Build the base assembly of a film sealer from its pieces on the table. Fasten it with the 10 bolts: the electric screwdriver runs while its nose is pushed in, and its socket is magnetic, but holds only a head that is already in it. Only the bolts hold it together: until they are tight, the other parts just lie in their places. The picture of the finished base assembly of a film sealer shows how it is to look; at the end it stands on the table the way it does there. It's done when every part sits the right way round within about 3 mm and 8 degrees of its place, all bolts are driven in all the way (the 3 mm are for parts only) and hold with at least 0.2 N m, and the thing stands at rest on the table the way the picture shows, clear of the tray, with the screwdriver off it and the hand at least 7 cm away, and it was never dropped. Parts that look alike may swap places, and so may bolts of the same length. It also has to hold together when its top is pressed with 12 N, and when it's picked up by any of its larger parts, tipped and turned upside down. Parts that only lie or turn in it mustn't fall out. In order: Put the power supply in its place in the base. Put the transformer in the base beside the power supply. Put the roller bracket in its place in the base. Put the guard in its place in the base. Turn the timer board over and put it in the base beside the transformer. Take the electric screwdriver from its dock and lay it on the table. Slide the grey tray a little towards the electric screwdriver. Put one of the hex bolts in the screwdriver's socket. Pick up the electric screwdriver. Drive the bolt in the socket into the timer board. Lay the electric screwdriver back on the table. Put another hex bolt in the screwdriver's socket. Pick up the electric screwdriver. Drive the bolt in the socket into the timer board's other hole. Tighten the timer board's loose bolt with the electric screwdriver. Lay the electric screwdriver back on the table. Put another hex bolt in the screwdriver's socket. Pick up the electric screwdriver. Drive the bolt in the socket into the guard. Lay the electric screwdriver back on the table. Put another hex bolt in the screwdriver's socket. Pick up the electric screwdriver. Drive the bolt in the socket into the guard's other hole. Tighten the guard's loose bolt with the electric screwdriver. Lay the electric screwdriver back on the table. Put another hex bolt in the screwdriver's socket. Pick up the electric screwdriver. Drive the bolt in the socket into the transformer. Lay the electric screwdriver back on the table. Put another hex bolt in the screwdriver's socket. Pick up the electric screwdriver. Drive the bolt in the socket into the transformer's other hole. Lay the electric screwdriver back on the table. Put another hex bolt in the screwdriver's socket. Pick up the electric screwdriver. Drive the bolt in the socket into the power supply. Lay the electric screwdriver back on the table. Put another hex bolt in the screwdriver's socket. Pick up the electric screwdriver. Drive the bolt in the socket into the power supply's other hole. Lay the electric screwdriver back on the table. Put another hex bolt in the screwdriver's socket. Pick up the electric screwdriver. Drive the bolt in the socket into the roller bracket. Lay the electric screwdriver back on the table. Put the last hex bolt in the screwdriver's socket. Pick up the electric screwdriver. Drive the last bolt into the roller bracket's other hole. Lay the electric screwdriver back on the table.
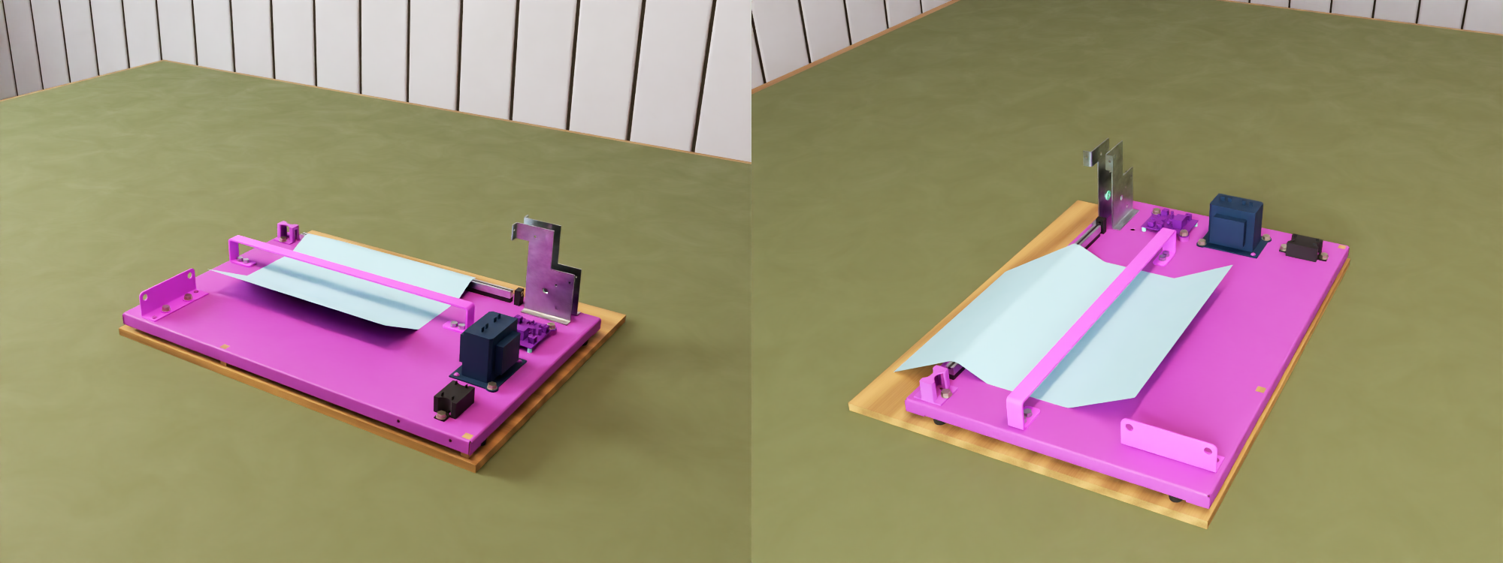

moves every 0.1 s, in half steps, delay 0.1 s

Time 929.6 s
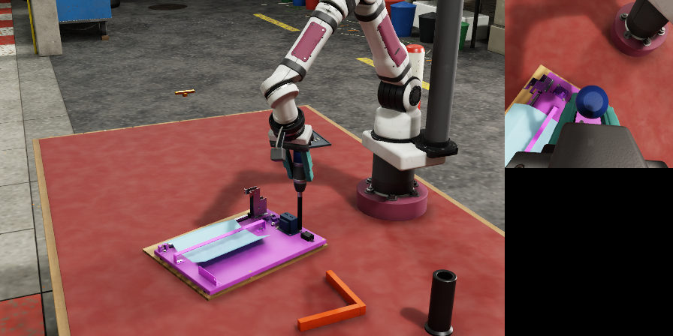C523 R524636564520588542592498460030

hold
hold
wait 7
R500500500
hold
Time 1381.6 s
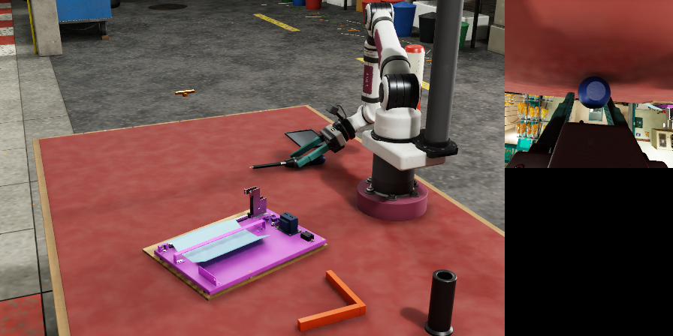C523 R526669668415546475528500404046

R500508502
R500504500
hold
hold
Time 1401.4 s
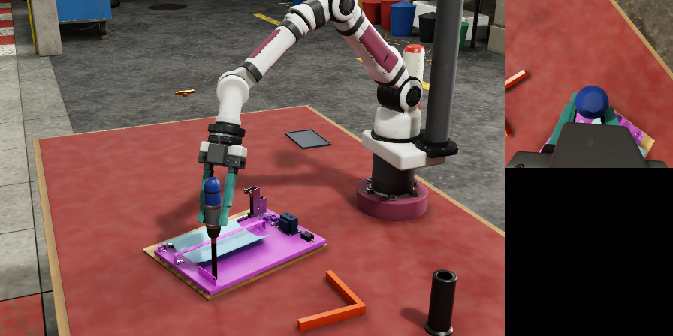C523 R480637512484588456405498531030

hold
R498500502
hold
hold
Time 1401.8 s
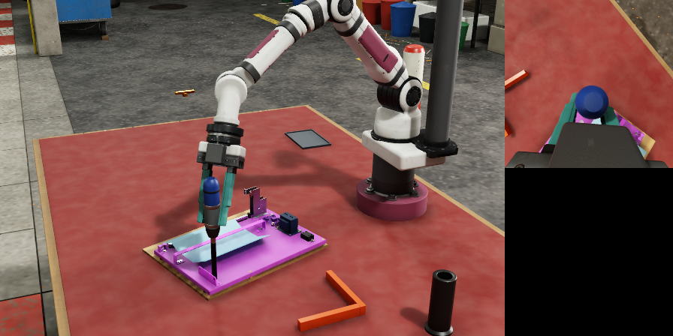C523 R480637512485588456405499531030

R500500500
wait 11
R500504500
R500506500
R500508500
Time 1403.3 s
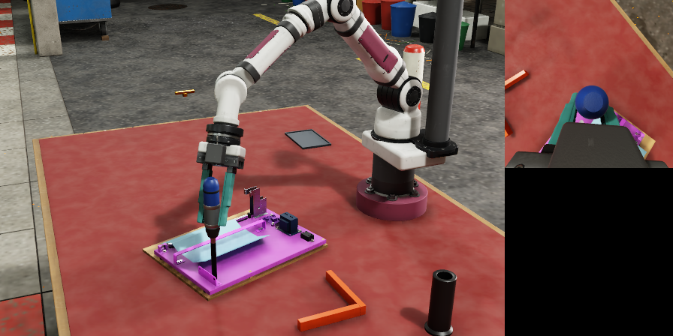C523 R480637512485588456405499531030

R500508500
R500508500
R500508500
R500508500
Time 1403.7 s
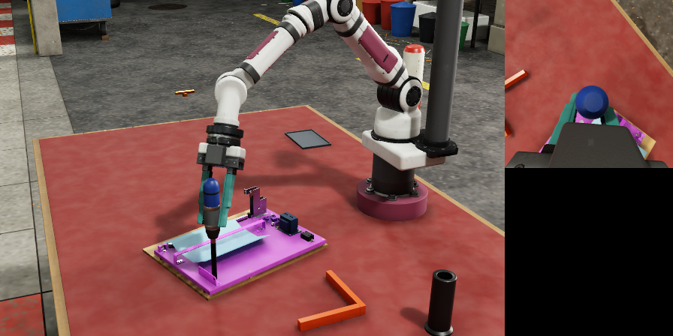C523 R480637512485588456405499531030

R500508500
R500510500
hold
hold
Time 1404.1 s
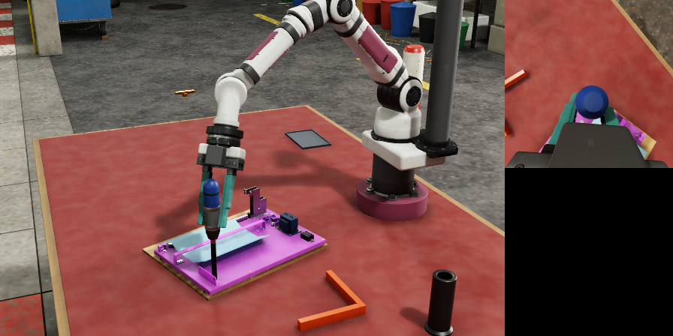C523 R480638512485588456405499531030

R500508500
hold
R500510500
hold
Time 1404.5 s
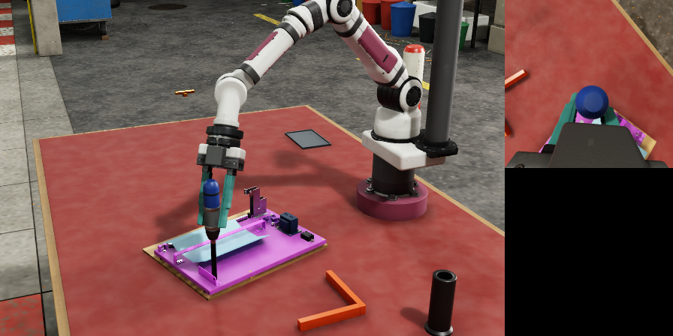C523 R480638512485588456405499531030

hold
hold
hold
R500510500
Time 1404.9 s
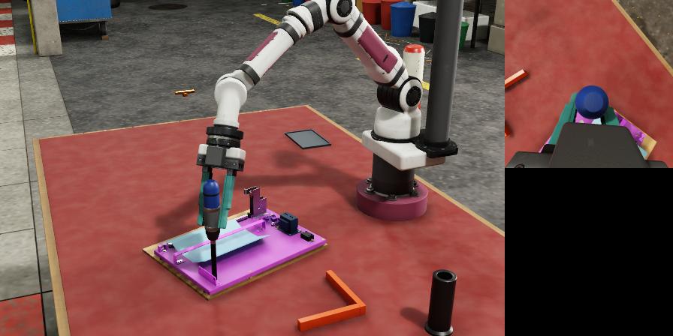C523 R480638512485588456405499531030

hold
hold
hold
hold
